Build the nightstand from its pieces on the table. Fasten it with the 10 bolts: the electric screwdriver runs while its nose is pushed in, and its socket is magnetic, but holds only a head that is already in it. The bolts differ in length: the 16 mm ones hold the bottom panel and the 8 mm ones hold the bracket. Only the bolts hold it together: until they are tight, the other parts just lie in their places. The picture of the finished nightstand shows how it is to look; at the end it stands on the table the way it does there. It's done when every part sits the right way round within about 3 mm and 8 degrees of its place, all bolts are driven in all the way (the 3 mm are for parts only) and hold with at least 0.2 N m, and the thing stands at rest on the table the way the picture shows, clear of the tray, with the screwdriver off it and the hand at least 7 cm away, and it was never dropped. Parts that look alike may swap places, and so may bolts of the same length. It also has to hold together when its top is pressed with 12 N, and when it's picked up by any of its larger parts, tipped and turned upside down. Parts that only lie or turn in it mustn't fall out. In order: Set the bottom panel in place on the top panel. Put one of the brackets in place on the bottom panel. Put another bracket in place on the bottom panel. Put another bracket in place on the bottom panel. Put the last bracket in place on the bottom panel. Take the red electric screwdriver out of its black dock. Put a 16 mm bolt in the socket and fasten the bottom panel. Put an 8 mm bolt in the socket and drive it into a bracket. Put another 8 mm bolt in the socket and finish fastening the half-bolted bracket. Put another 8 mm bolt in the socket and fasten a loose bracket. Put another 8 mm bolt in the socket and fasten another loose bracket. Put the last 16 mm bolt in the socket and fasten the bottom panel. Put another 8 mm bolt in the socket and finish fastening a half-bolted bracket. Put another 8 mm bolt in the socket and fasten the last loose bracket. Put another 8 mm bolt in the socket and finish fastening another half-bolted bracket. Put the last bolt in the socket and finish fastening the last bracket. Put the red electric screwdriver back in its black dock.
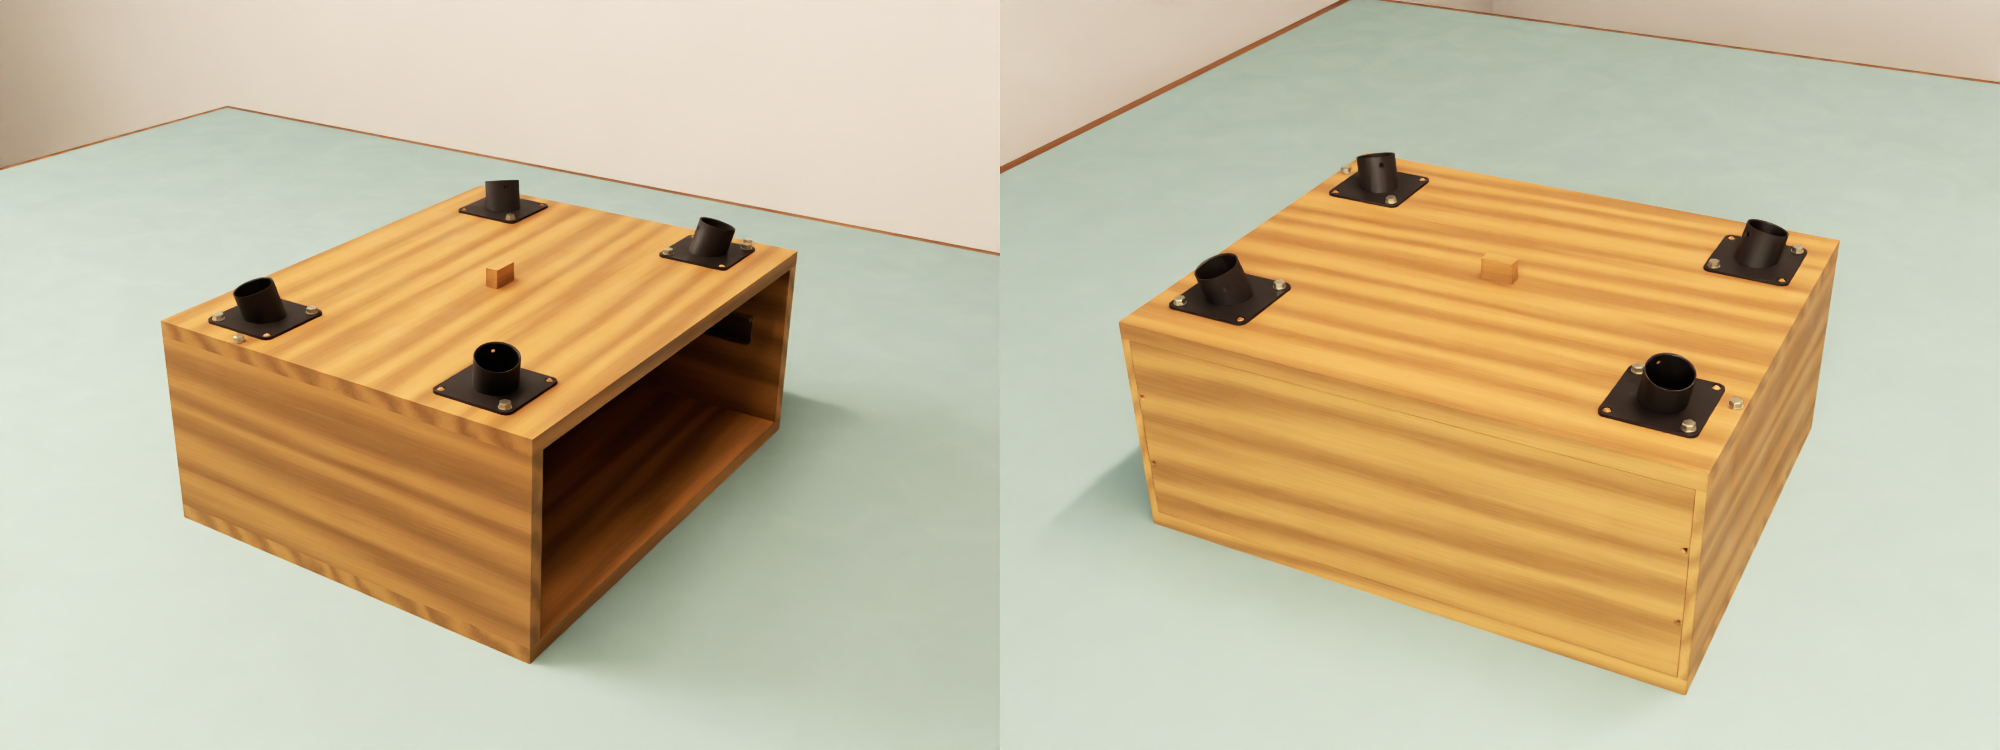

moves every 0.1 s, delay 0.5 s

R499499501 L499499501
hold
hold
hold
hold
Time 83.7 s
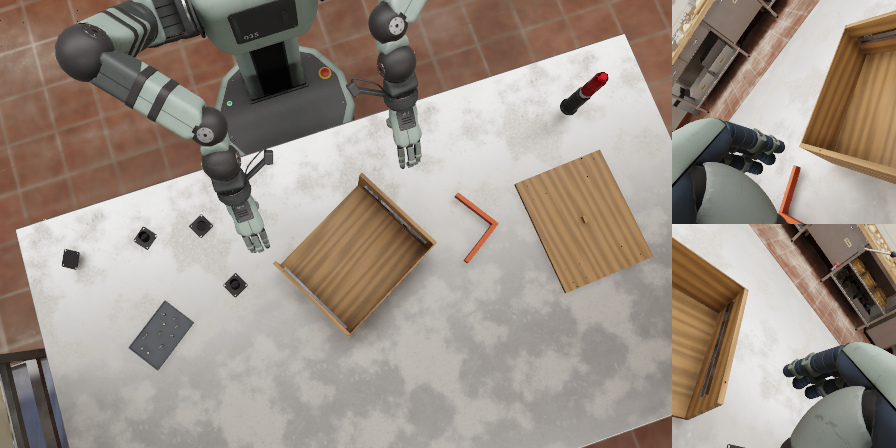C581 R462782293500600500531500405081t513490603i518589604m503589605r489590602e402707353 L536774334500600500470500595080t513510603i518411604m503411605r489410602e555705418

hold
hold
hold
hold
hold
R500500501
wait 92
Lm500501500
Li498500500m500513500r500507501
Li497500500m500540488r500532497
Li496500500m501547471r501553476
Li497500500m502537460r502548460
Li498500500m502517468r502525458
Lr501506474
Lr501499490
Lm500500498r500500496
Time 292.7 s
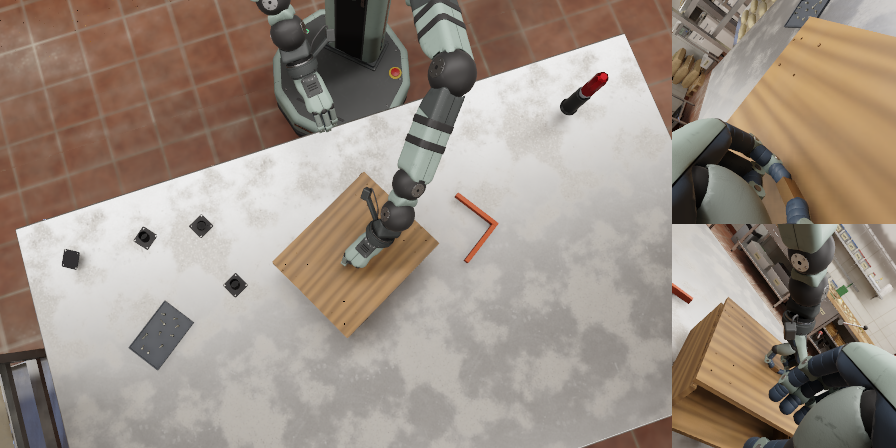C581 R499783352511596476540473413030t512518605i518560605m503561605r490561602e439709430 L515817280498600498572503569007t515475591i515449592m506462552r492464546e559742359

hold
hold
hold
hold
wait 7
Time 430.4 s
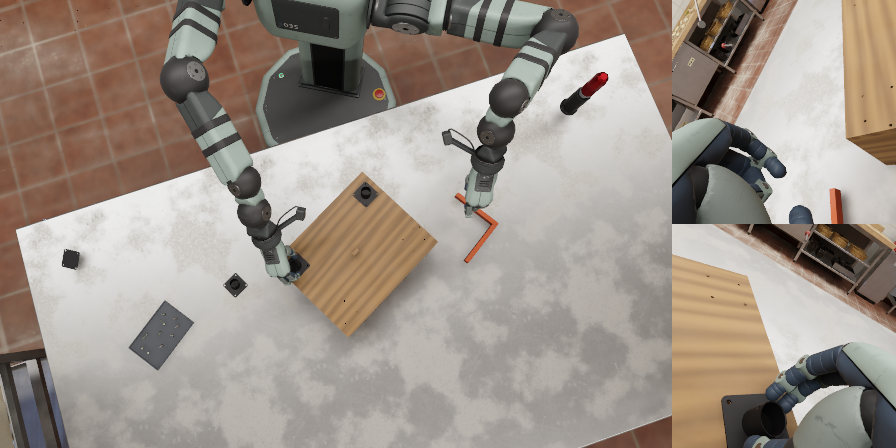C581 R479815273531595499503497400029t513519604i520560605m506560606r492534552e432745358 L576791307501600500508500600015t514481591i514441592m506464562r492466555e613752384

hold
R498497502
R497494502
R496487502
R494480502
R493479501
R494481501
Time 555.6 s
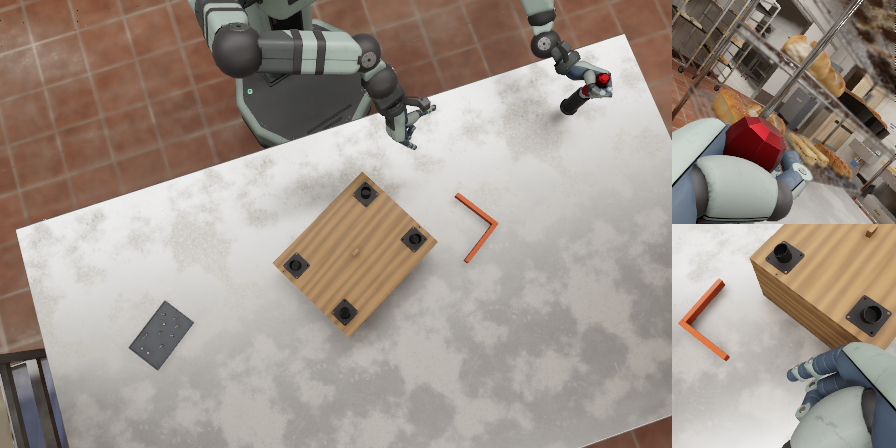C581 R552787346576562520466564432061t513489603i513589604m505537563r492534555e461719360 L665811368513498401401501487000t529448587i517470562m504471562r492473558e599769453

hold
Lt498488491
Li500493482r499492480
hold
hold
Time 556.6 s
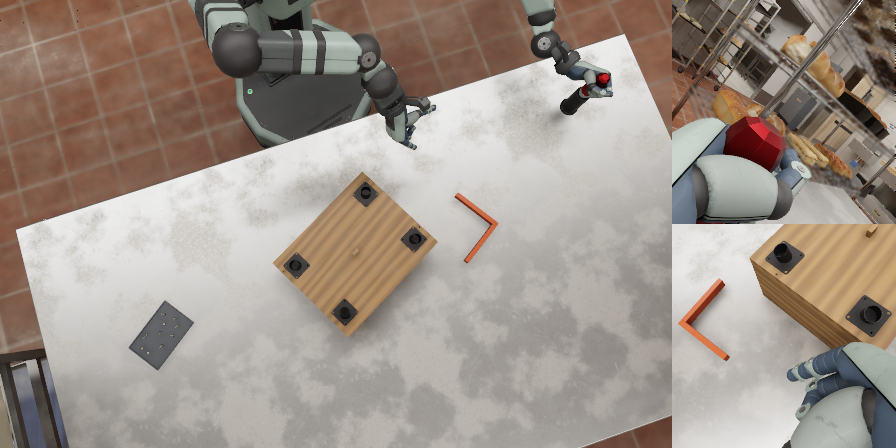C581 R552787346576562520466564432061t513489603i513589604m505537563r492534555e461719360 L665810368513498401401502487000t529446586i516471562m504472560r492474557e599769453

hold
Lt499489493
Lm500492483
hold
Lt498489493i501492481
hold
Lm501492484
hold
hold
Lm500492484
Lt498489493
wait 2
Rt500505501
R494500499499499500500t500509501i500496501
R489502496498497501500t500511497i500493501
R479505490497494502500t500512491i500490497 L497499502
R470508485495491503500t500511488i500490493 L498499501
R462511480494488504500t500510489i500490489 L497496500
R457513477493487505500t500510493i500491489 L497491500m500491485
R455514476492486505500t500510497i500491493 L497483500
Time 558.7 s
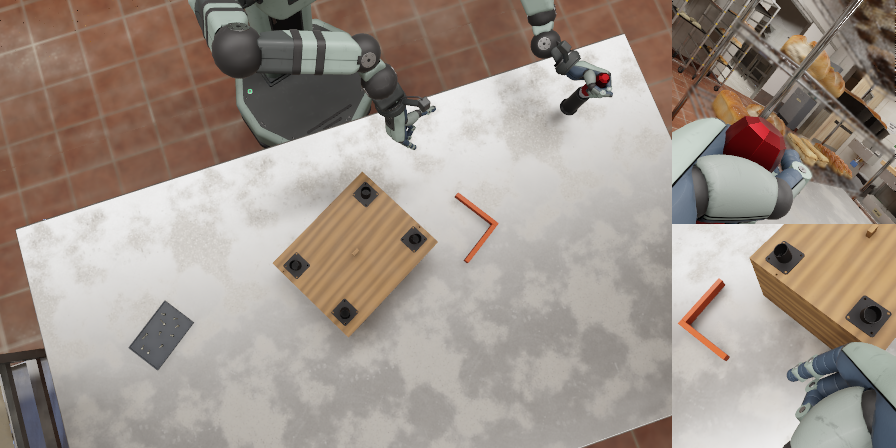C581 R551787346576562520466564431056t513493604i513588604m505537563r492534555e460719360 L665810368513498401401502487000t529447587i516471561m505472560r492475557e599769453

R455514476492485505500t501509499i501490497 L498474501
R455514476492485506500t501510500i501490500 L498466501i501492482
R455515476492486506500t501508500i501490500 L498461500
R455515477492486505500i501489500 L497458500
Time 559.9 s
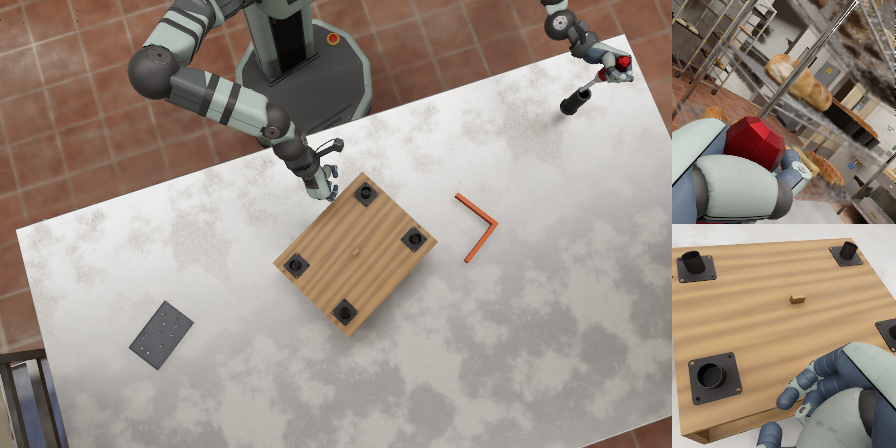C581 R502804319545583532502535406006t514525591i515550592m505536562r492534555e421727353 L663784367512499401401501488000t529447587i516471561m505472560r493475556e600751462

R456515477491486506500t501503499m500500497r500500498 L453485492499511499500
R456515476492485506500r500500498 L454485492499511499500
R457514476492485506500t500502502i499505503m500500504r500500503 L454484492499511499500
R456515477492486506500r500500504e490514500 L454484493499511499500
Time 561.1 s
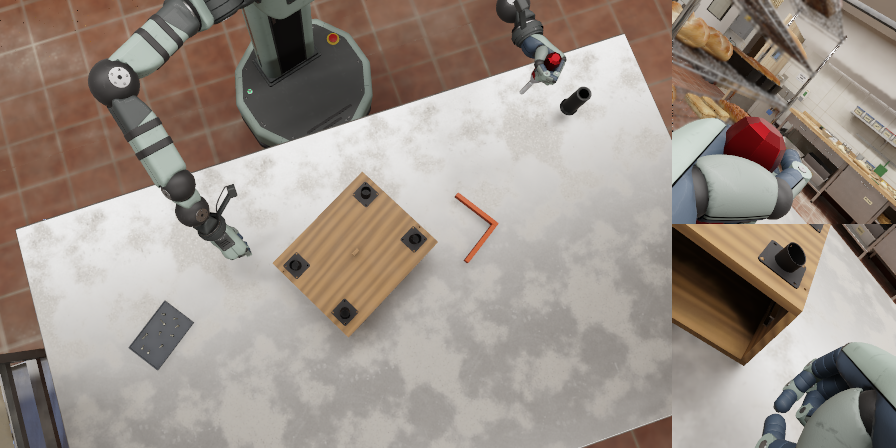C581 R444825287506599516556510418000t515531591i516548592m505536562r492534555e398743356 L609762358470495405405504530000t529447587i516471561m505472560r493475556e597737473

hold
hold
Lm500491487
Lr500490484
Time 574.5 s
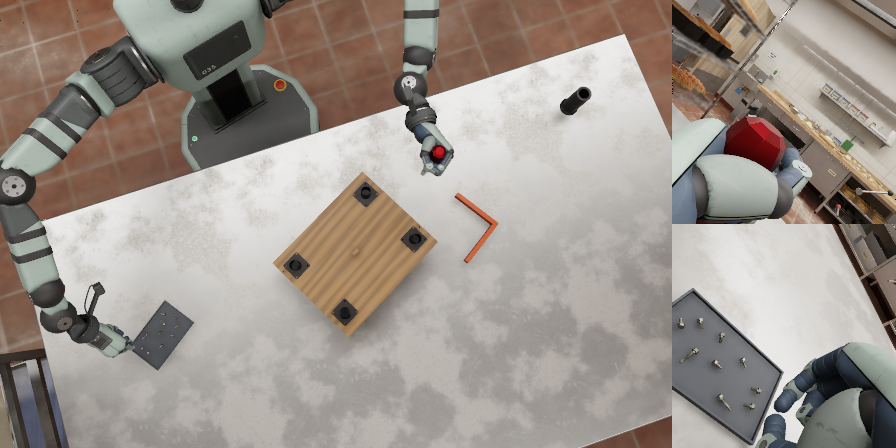C581 R375832233496600505570506429000t515531591i516548592m505536562r492534555e349749309 L549760311462494408407505537000t530447587i517471561m505472561r492475556e546735426

R506505511499532491500 Li501491484
R507505511499533491500 Lm499491486
R507506511499533491500 Lr500490484
R507506511498533492500
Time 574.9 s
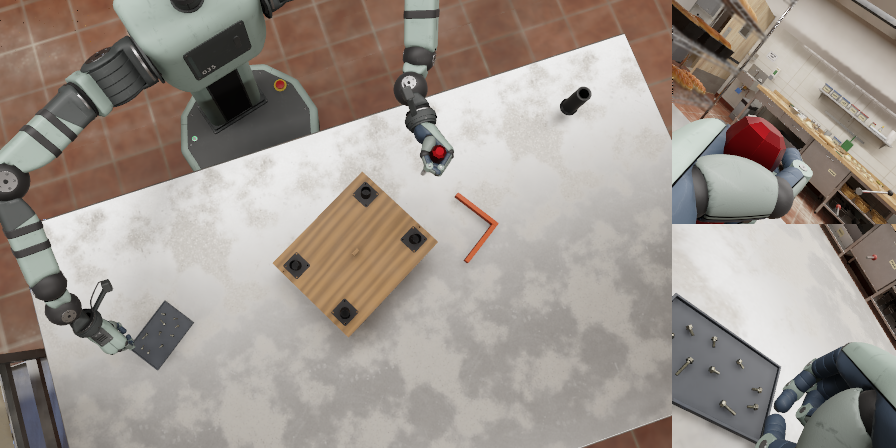C581 R376833234502600505556503417000t515531591i516548592m505536562r492534555e345749311 L549760311462494408407505537000t530447587i517471561m505472561r492475556e546735426

R506507512499533492500 Lt498490493m500491486
R507506511499533491500
R507506511499533491500
R507506511499533491500
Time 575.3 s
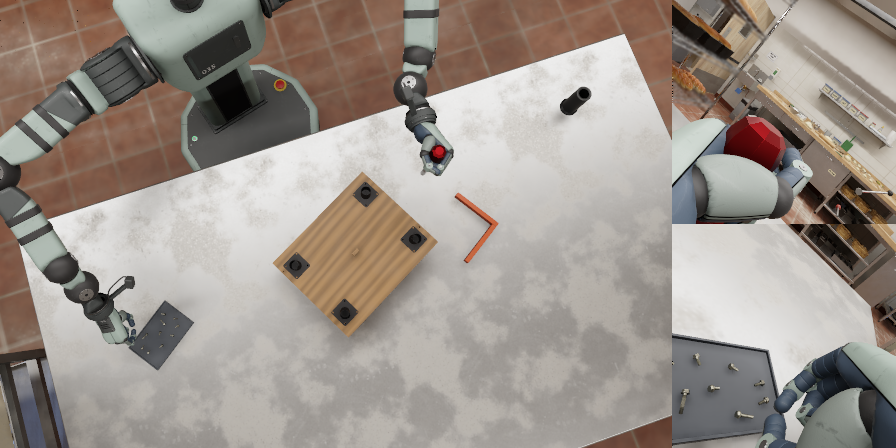C581 R380836238516599499511497401000t515531591i516548592m505536562r492534555e338754316 L549760311462494408407505537000t530447587i516471561m504472561r492475556e546735426

R507506511498532491500
R507505510498529492500
R505504508499524493500
R503502506500517495500
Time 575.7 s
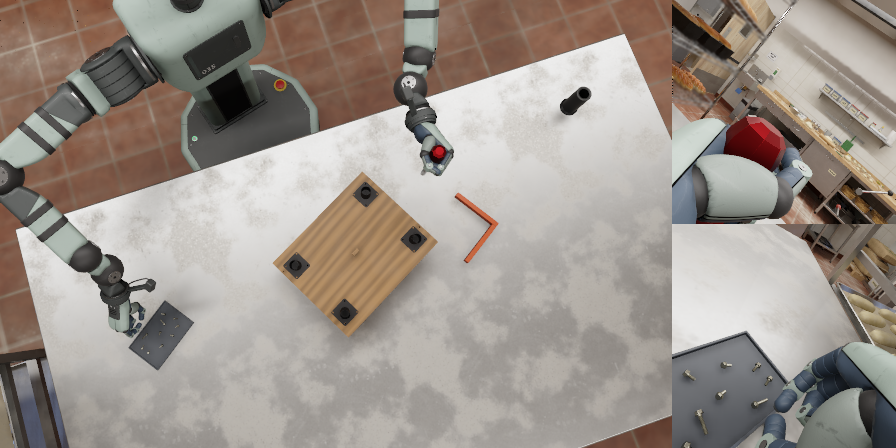C581 R383839242525596487463497407000t515531591i516548592m505536562r492534555e340754314 L549760311462494408407505537000t530447586i516471561m504472561r493475556e546735425

R501501504500511497500
Lt498490494m501491486
hold
hold
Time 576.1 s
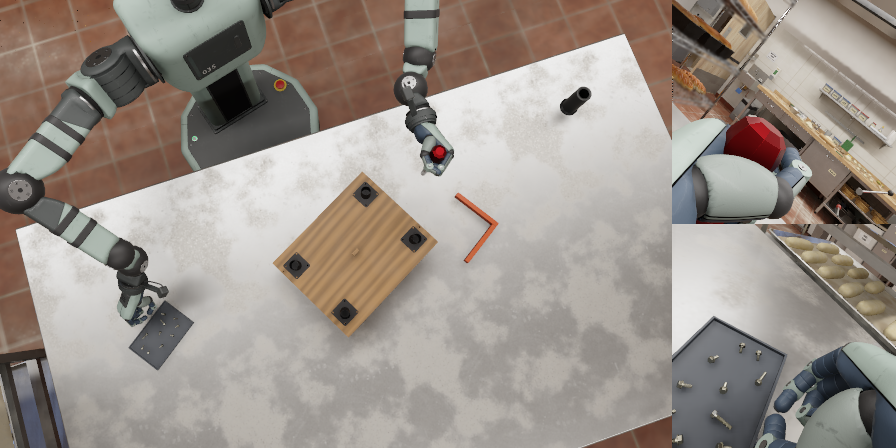C581 R386842245528592473427502432000t515531591i516548592m505536562r492534555e351751306 L549760311462494407407505537000t530447586i516471561m504472561r493475556e546735425

hold
R500499501 Lr499491484
hold
hold
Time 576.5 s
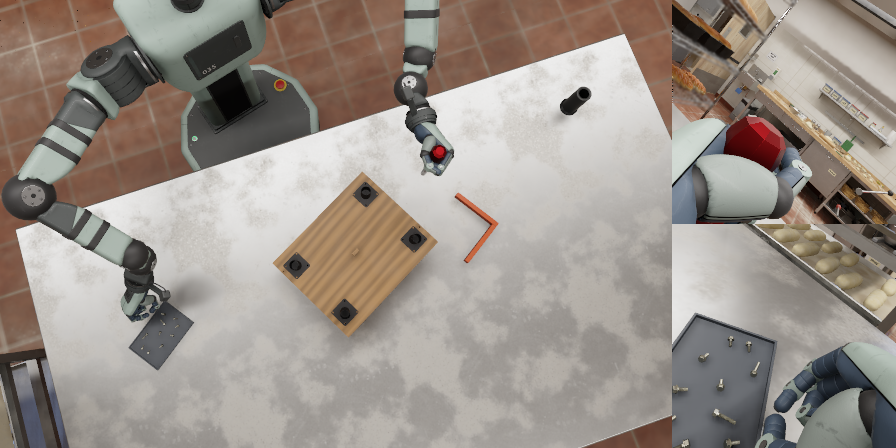C581 R387842246527591469418505443000t515531591i516548592m505536562r492534555e357751303 L549760311462494408407505537000t530447587i516471561m505472561r493475556e546735426

hold
hold
Lm500491487
hold
hold
hold
hold
hold
hold
hold
Lm499491486
hold
hold
hold
Lm500491486
hold
hold
hold
hold
Lm501491486
Lr500490484
hold
hold
hold
Li501491484
Lm500491486
hold
hold
hold
hold
hold
Lr499490484
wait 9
R501500499
R502502498500499499500
R503503497 Lr499490485
R503503497501500499500 Lm499491486
R503502497
R503502497500499499500
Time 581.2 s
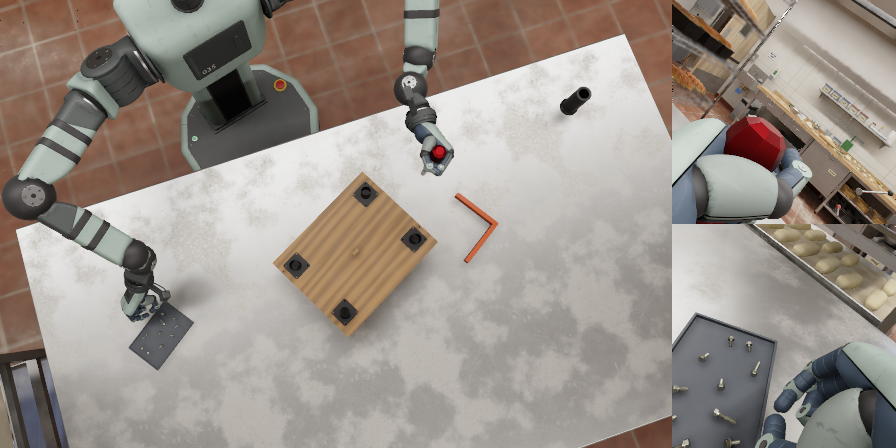C581 R387842246527591469418505442000t515531591i516548592m505536562r492534555e357751303 L549760311462494408407505537000t530447587i516471561m505472561r493475556e546735426

R503502497500499499500 Lm500491486
R502503498
R502503498501499499500
R503502497
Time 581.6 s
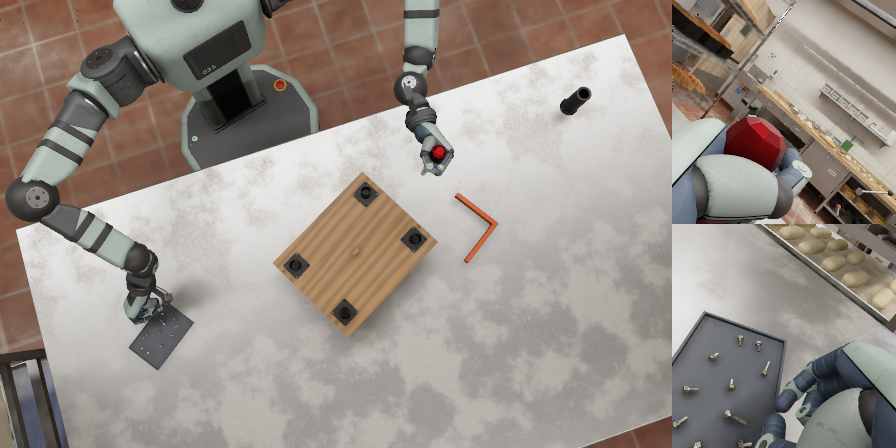C581 R389844245529591471419507442000t515531591i516548592m505536562r492534555e359752302 L549760311462494408407505537000t530447587i516471561m504472561r492475557e546735426

R503502497
R503503498500499499500
R502503498 Li501491485
R501503498 Lm501491486
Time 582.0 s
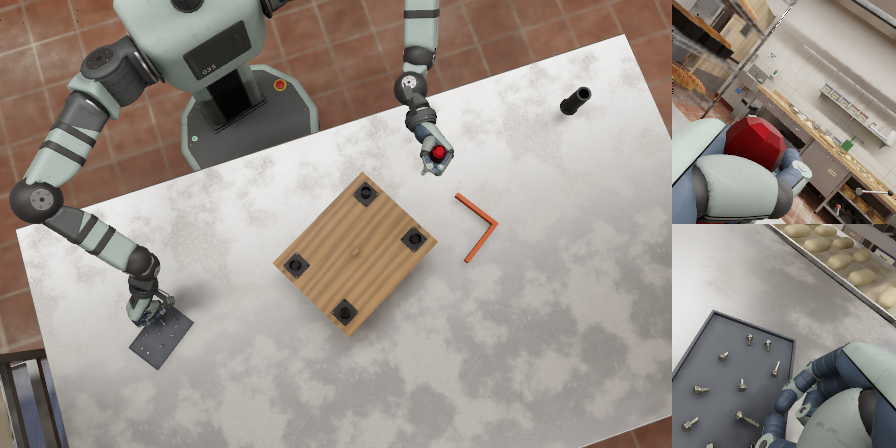C581 R390846243530591471420508441000t515531591i516548592m505536562r492534555e360752302 L549760311462494408407505537000t530447587i516471561m504472561r492475557e546735426

R501504499501500499500
R501504499
R502504499
R501504500 Lr500491484
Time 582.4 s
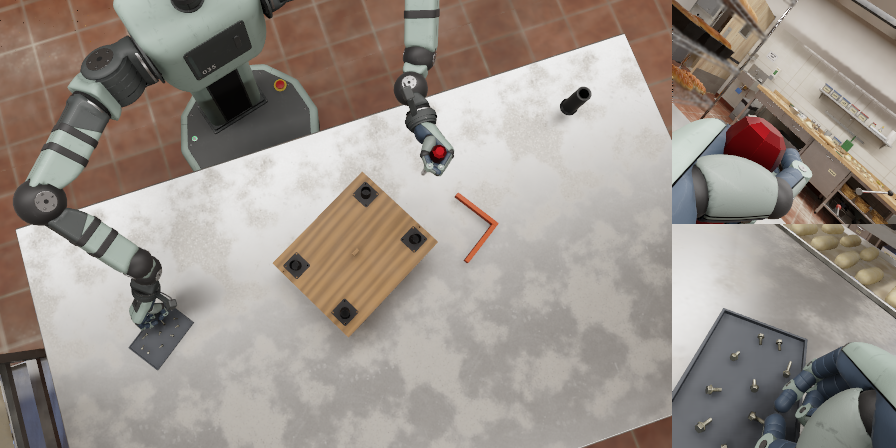C581 R391847242531591472420509440000t515531591i516548592m505536562r492534555e362753301 L549760311462494408407505537000t530447587i516471561m504472561r492475557e546735426

R500503500
R499502500
R499502501 Lm500491486
hold
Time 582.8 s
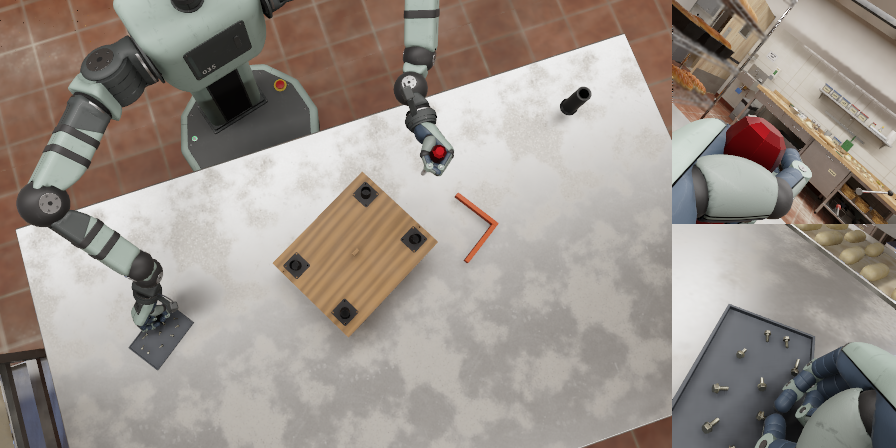C581 R392849240532591473421511440000t515531591i516548592m505536562r492534555e363754300 L549760311462494408407505537000t530447587i516471561m505472561r492475557e546735426

R500501501
R500501501 Lt499490493i501492484
R500499501
R499499501
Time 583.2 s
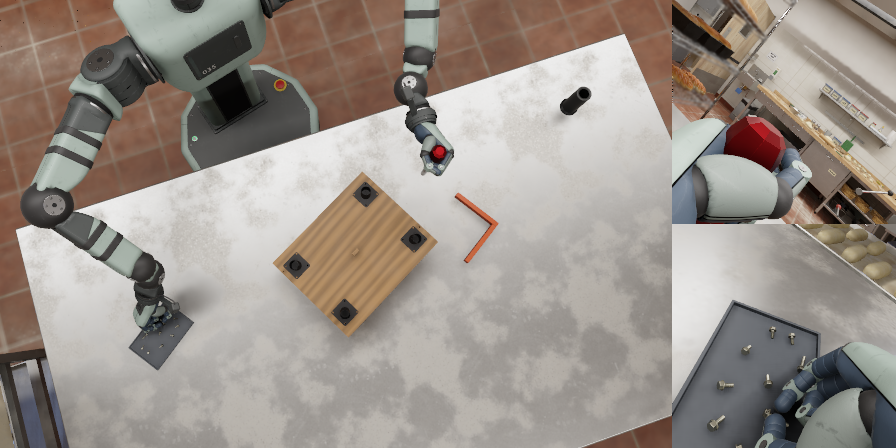C581 R392851240532591473421511440000t515531591i516548592m505536562r492534555e364755300 L549760311462494408407505537000t530447587i516471561m505472561r493475557e546735426

R499499501
hold
hold
Ri499501500
hold
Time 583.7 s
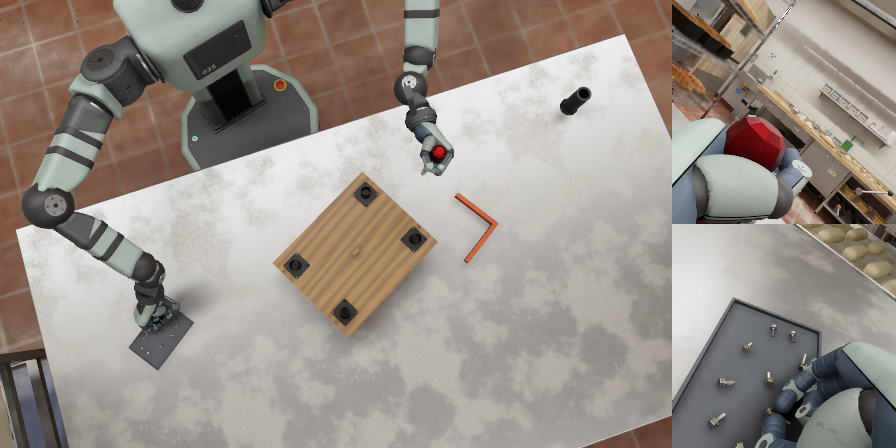C581 R393851240532591473421511440000t515531591i516548592m505536562r492534555e364755300 L549760311462494408407505537000t530447586i516471561m505472561r493475557e546735426

hold
hold
Li502492484
hold
Lt498490494
hold
hold
hold
R499500502 Li501492484
Lm499491486
Lr499491484
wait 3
Lm500491485
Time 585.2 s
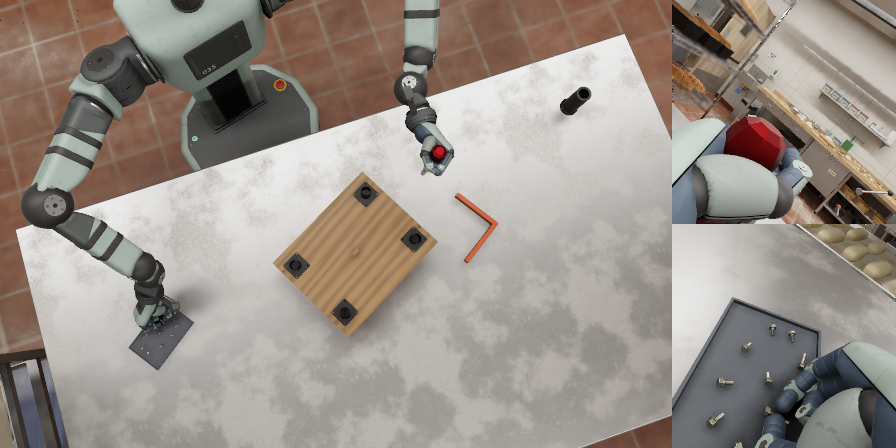C581 R392851240532591473421510440000t515531591i515548592m505536562r492534555e364755300 L549760311462494408407505537000t530447587i517471561m505472561r493475557e546735426

hold
hold
Ri500500501 Lm501491486
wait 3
Rt500502500i500497500
Rt500505500i501495500 Lr500491483
hold
Rt500504500i500496500
Rt500501498i500498498 Lm500491486
Rt500502497i500497497m500500498r500500497 Li501492483
Rm500500497
hold
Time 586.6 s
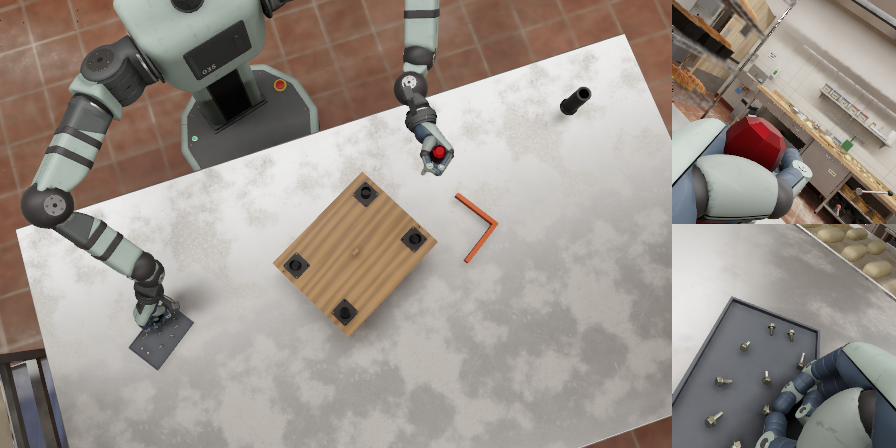C581 R392851241532591473421511440000t515533591i516545592m505536562r492534555e364755300 L549760311462494408407505537000t530447587i516471561m505472561r493475556e546735426

Rm500500497r500500498
Ri500498499m500500497r500500498
hold
Rm500500498r500501498
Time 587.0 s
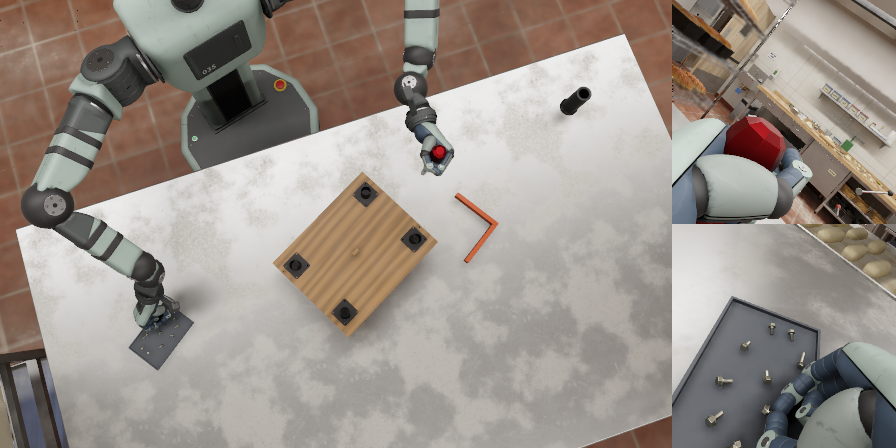C581 R392851241532591473421511440000t514533590i516544591m505536561r492534554e364755300 L549760311462494408407505537000t530447587i516471561m505472560r493475556e546735426

Rt501503499
Lr499490484
hold
Rt500503499
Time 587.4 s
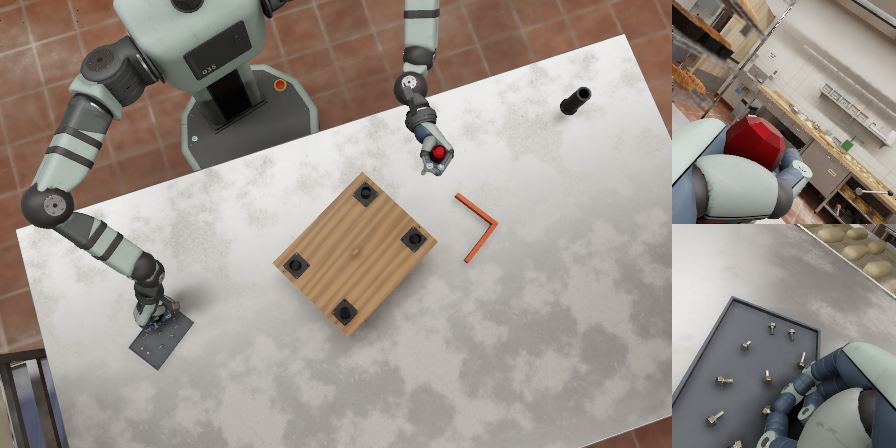C581 R392851241532591473421511440000t514533590i516544591m505537557r492534551e364755300 L549760311462494408407505537000t530447587i516471561m505472560r493475556e546735426

hold
hold
hold
hold
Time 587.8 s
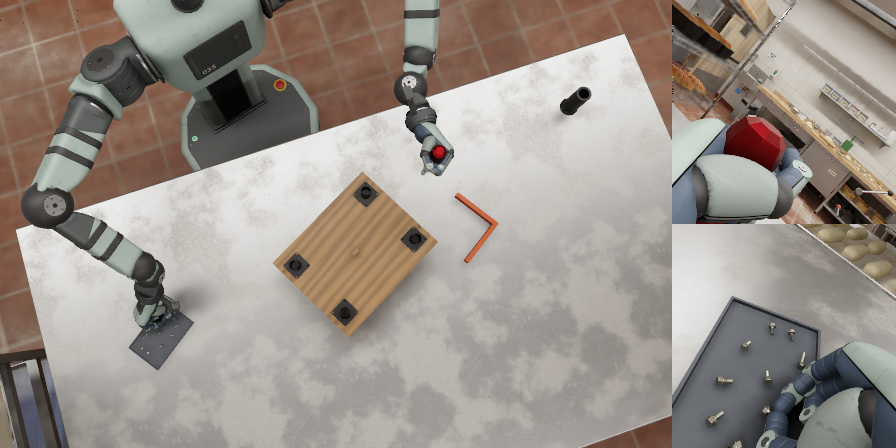C581 R392851241532591473421511440000t515533590i516544591m505537556r492535550e364755300 L549760311462494408407505537000t530447587i516471561m505472560r493475556e546735426

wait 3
Li501491484
Lm499491486
hold
hold
Lm500491486
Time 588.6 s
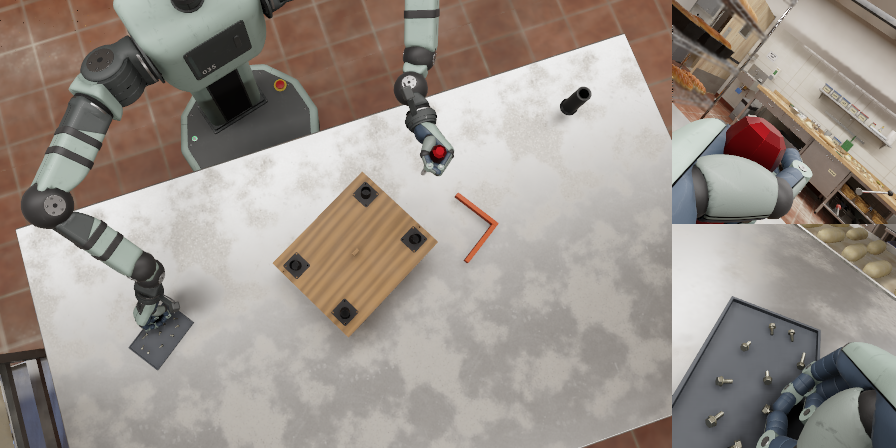C581 R392851241532591473421511440000t515533590i516544592m505537556r492535550e364755300 L549760311462494408407505537000t530447587i516471561m504472560r492475556e546735426

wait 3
Ri501497498
hold
hold
Lm501491486
hold
Lr500490485
Rt500502499
L499499501
L496500498500500502500
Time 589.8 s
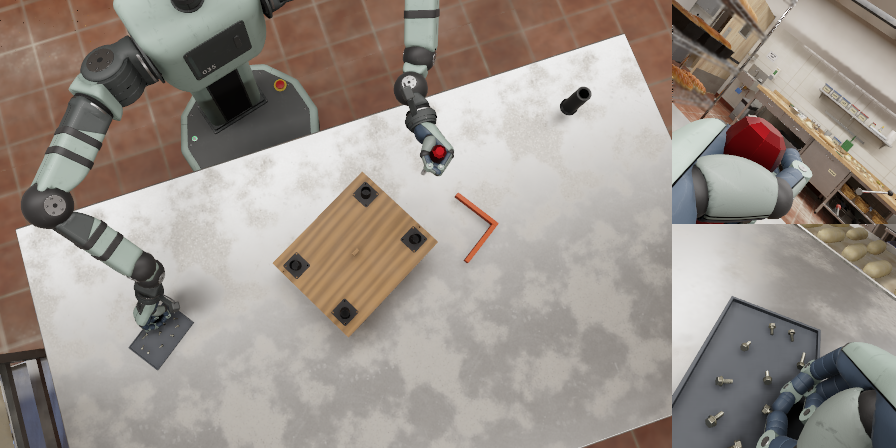C581 R392851241532591473421511440000t515533590i516544591m505537556r492535550e364755300 L549760311462494408407505537000t530447587i516471561m504472560r492475556e546735426

R499498501 L492502494500500504500
R499497500 L486505488500500508500
R499496500 L480507481500500512500
R500492501 L474510474500500516500
R502488502500499499500 L469512469500500519500
R506483503499498499500 L466513467500500521500m500491487
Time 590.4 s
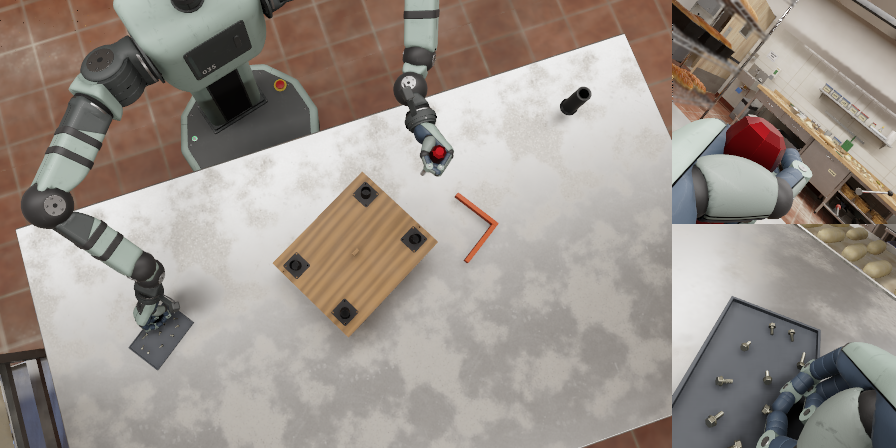C581 R392851241532591473421511440000t515533590i516544591m505537556r492535550e364755300 L549760311463494408407504537000t530447587i516471561m505472561r493475557e546735425

R510480506499497498500 L465513467500500522500
R516476508499495497500 L465514466500500522500t499490493
R520474509499493497500 L465514466500499522500r499490485
R525473511498492496500 L464514466500499522500
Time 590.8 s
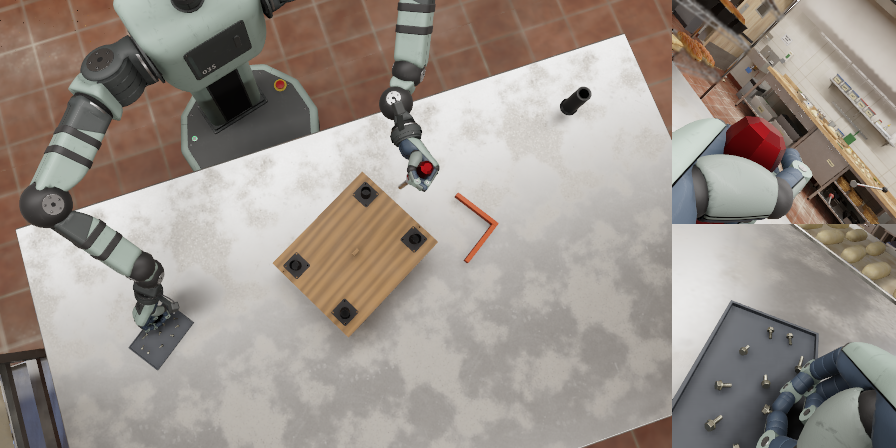C581 R392850240532591473421511440000t515533590i516544591m505537556r492535550e364754300 L541763302464487408408488538000t530447587i516471561m505472560r493475556e545735415

R527475513498492495500 L465513466500500522500
R529475513498491495500 L465513466500500523500
R529474513498491495500 L465513467500500523500
R529474513498491494500 L465513466500500522500
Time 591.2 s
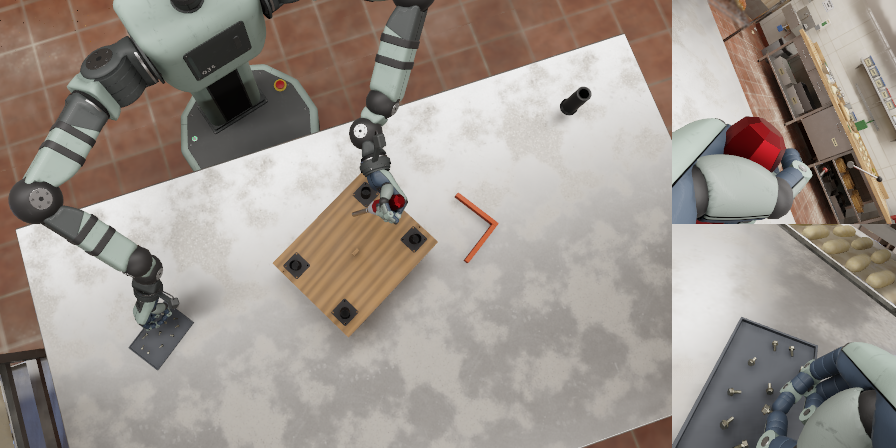C581 R397842242536590474424512436000t515533590i516544591m505537556r492535550e360750302 L526769287470475408417460538000t530447587i516471561m505472560r493475556e540737397

R529474513498491494500 L465512466500500522500
R529474514498491495500 L466512468500500521500t498490494m499491487
R529474514498491495500 L467512470500500520500
R528474513498491495500e500495502 L469510475500500517500
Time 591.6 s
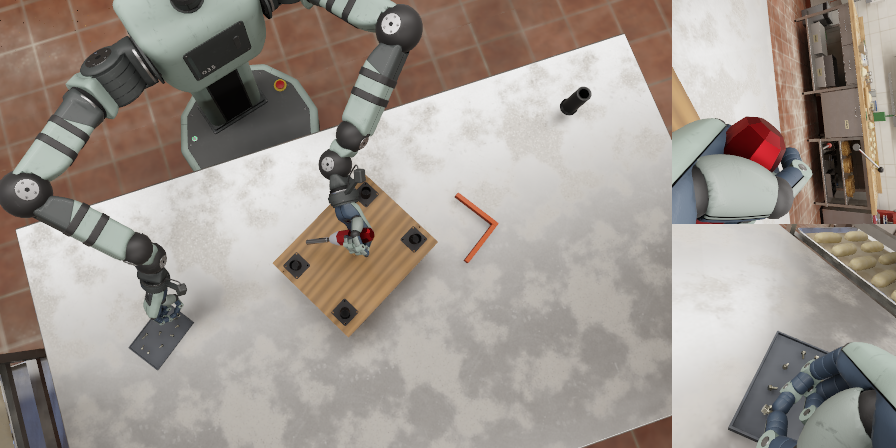C581 R408831247545586476433515427000t515533590i516544591m505537556r492535550e358746304 L511775271480466408434435538000t530447586i516471561m505472560r493475556e534746381

R527475512498491495500 L472507482500500513500i502491484
R523479511498492496500 L478505490500501508500
R519483509498494496500 L484503495500501504500
R514487507499496497500 L490501499m500491487
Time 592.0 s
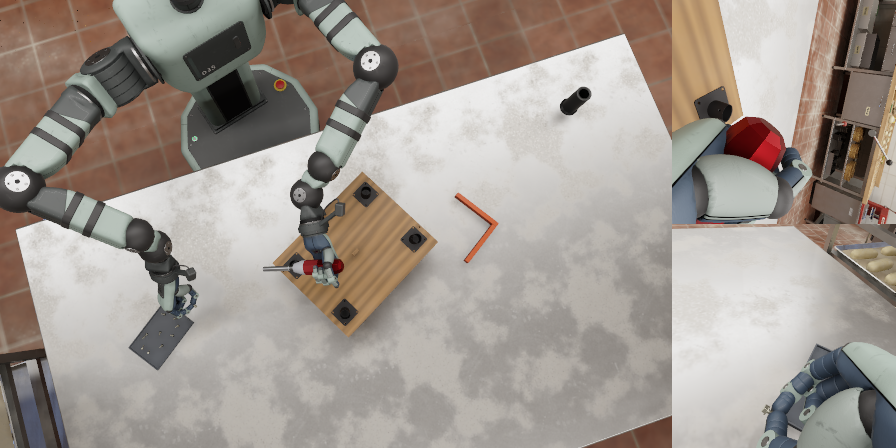C581 R421820252554582481445517419000t515533590i516544591m505537556r492535550e357742306 L496781256492461408459418538000t530447586i516471561m505472560r493475556e522758367

R509492505500497499500 L493500501500500501500
R504496503
R501498502
Lm501491487
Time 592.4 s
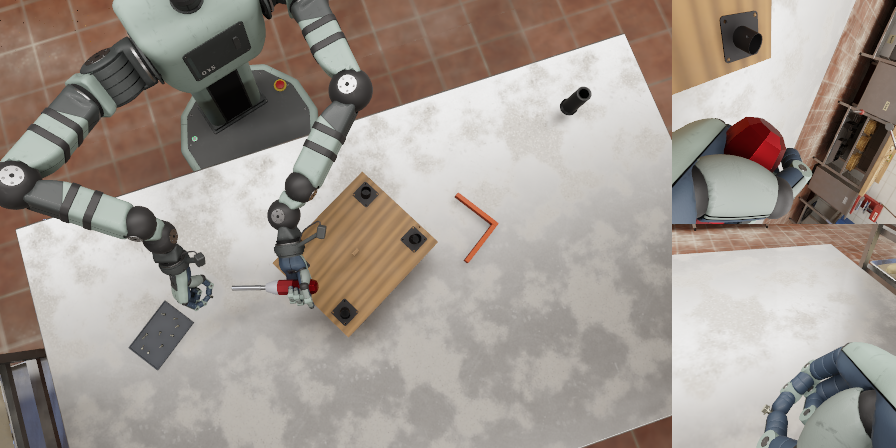C581 R432810256562577486457518412000t515533590i516544591m505537556r492535550e358739307 L484785247500460408476411539000t530447587i516471561m504472560r493475556e511765360

hold
hold
L500498502
hold
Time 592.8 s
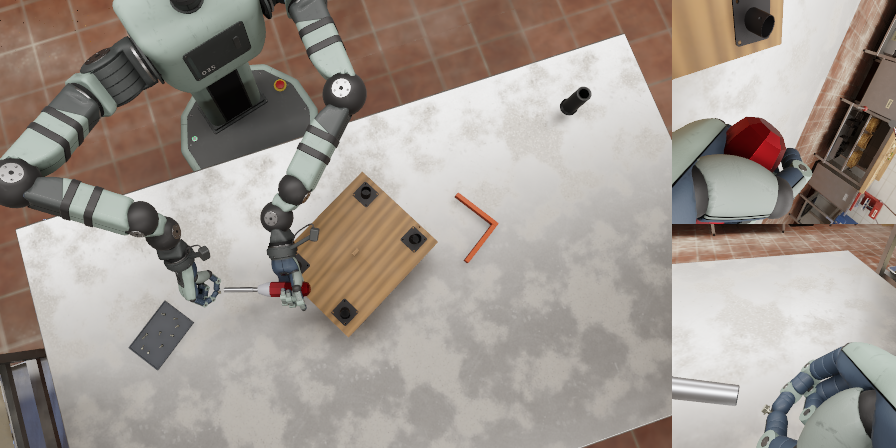C581 R437807258564576488461519410000t515533590i516544591m505537556r492535550e358738307 L481786247500460408477411539000t530447587i516471561m504472560r493475556e508766359

hold
hold
hold
Lm500490487r499490485
hold
hold
hold
Li501491484
Lm499490487
hold
hold
hold
hold
Rt501502499
Lm500490488
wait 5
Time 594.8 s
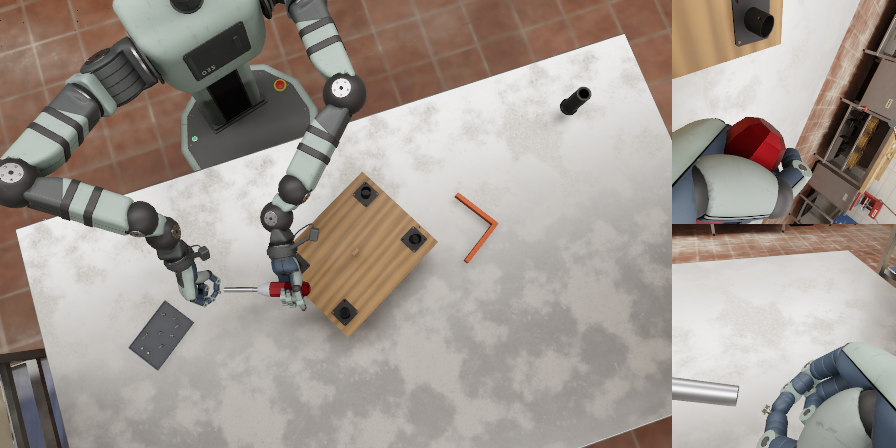C581 R437807258565575488461519410000t515533590i516544591m505537556r492535550e358738307 L481786247500460408477411539000t530447587i516471561m504472560r492475556e508766359

Lm501491487
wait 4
R500498501499500499500
R500498501499499499500t500503499
R500498502499497498500
R500498502499494497500
R499498501498492496500 Lm500490488
R499497501498490494500
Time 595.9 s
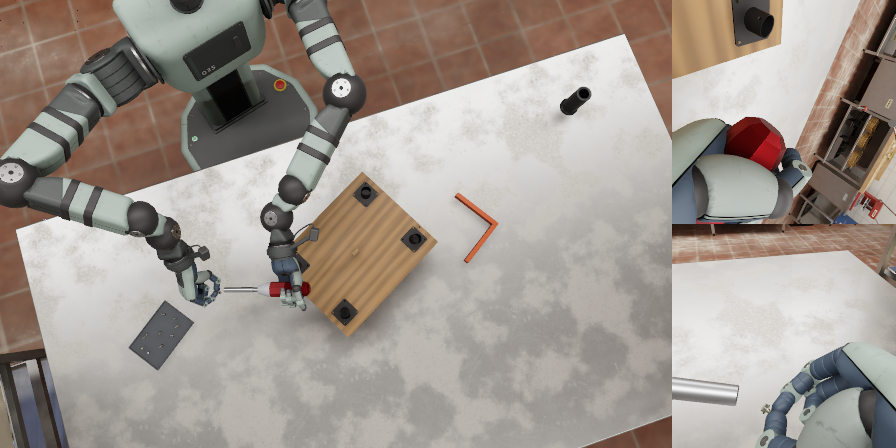C581 R437807258565575488461519410000t515533590i516544591m505537556r492535550e358738307 L481786247500460408477411539000t530447587i516471561m505472560r492475556e508766359

R500497501498489493500
R500497501497488493500 Li502491485
R500497501497488493500i500498499
R500496500497488493500 Lm499491487
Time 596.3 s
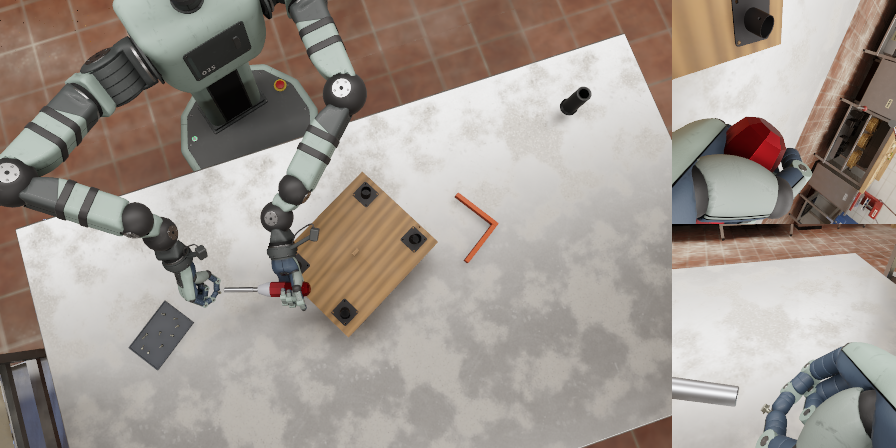C581 R437806258567574489465519408000t515533591i516544591m505537556r492535550e355740308 L481786247500460408477411539000t530447587i516471561m505472560r492475556e508766359

R500496500497488493500
R500497501497488493500
R500497501497488493500
R500496501497488493500
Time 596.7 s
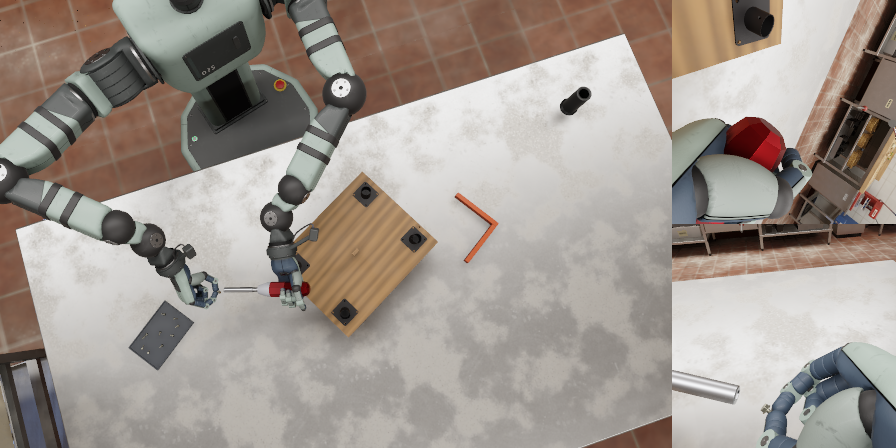C581 R437805258574568498480518404000t515533591i516544591m505537556r492535550e345748311 L481786247500460408477411539000t530447587i516471561m505472561r492475556e508766359

R500496501497488493500
R500496501497489493500
R501496501498490494500
R501497501498492495500 Lm500491487
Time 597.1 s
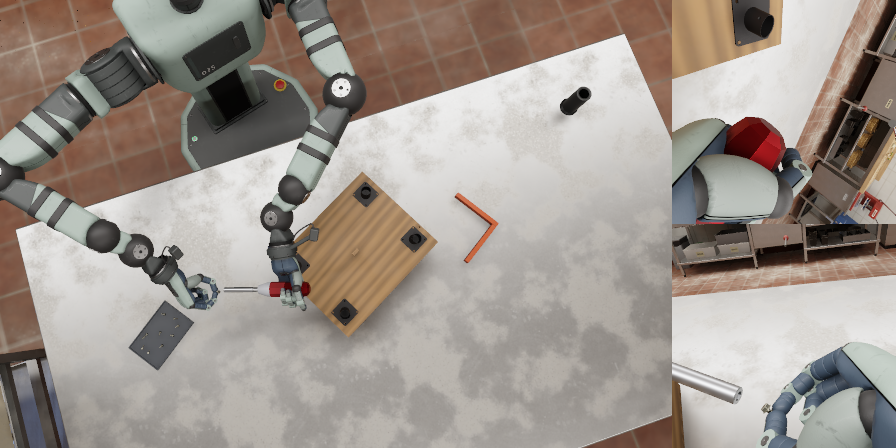C581 R437804258580559510502514401000t515534591i516544591m505537556r492535550e340754314 L481786247500460408477411539000t530447587i517471561m504472560r492475556e508766359

R501498501498494496500
R500498501499496498500
R500498501499497499500 Lm501490487
hold
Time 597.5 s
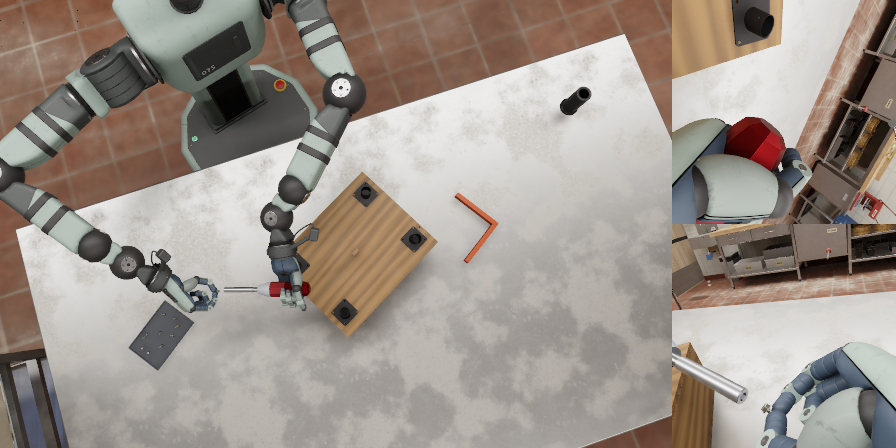C581 R437803258583551522521509403000t515534591i516544591m505537556r492535550e338757315 L481786247500460408477411539000t530447587i517471561m504472560r492475556e508766359

hold
hold
Li501491484
hold
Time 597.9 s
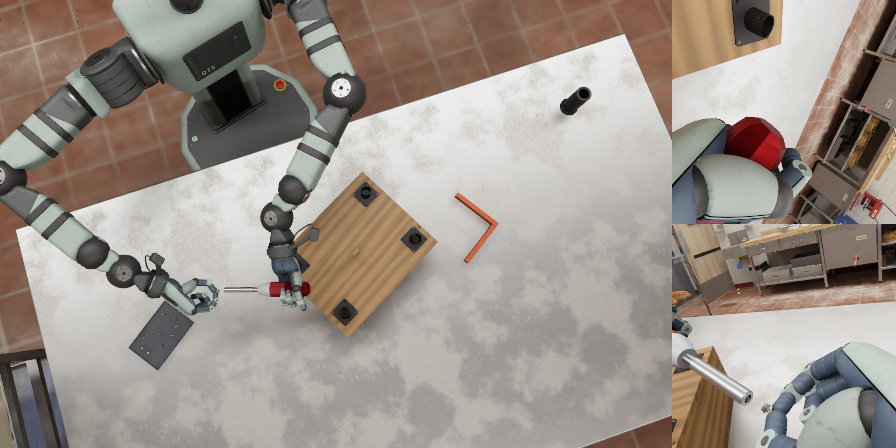C581 R437802258583547529530505405000t515534591i516544591m505537556r492535550e339758314 L481786247500460408477411539000t530447587i517471561m504472560r492475556e508766359

hold
hold
Lm500490487
hold
hold
hold
Lm499490488
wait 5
Lm500491487
hold
hold
Rt499503498
hold
Lm501490487
Li502491484
hold
hold
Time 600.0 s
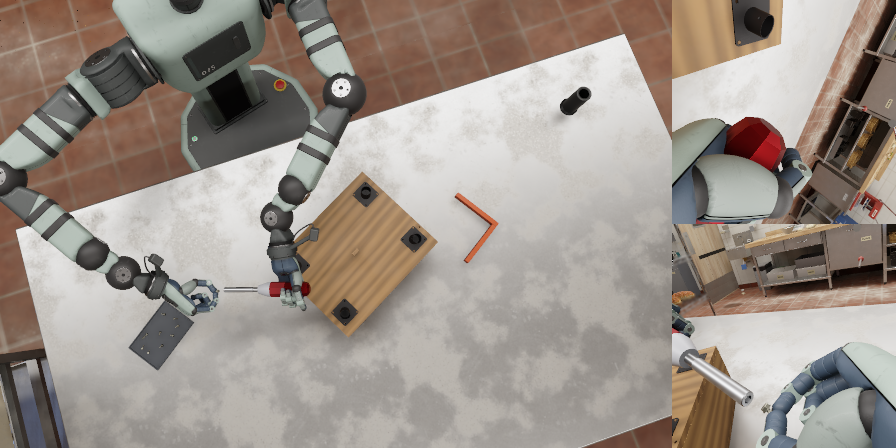C581 R437802258583547530532505405000t515534591i516544591m505537556r492535550e339758314 L481786247500460408477411539000t530447587i516471561m504472560r492475556e508766359

Rt501502499
hold
hold
hold
